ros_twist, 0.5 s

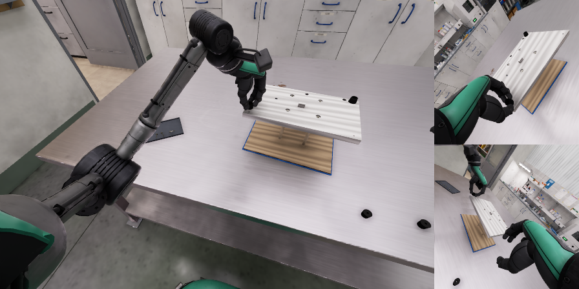R 456 -266 255, 28 20 -94, 77 54 34, 42, tips 15 18 124, 24 75 125, 6 76 125, -10 41 66, -21 39 59. L 569 86 188, 0 0 -100, -87 49 0, 11, tips 16 -36 123, 24 -62 125, 6 -61 125, -10 -43 56, -22 -42 51. Base. Head 18 39. Camera 155 27 492, 62 24 -75, 30 -95 -5

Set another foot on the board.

right_twist: {linear: {x: 0.000, y: 0.000, z: 0.000}, angular: {x: 0.00, y: 0.00, z: 0.00}}
right_gripper: {position: 0.042}
right_thumb: {thumb_x: 0.000, thumb_y: 0.000, thumb_z: 0.000}
right_index: {index_x: 0.000, index_y: 0.000, index_z: 0.000}
right_middle: {middle_x: 0.000, middle_y: 0.000, middle_z: 0.000}
right_ring: {ring_x: 0.000, ring_y: 0.000, ring_z: 0.000}
right_little: {little_x: 0.000, little_y: 0.000, little_z: 0.000}
left_twist: {linear: {x: -0.001, y: -0.001, z: -0.010}, angular: {x: 0.00, y: 0.00, z: 0.00}}
left_gripper: {position: 0.000}
left_thumb: {thumb_x: 0.000, thumb_y: 0.000, thumb_z: 0.000}
left_index: {index_x: 0.000, index_y: 0.000, index_z: 0.000}
left_middle: {middle_x: 0.000, middle_y: 0.000, middle_z: 0.000}
left_ring: {ring_x: 0.000, ring_y: 0.000, ring_z: 0.000}
left_little: {little_x: 0.000, little_y: 0.000, little_z: 0.000}
cmd_vel: {linear: {x: 0.000, y: 0.000}, angular: {z: 0.000}}
head: {pan: 0.00, tilt: 0.00}
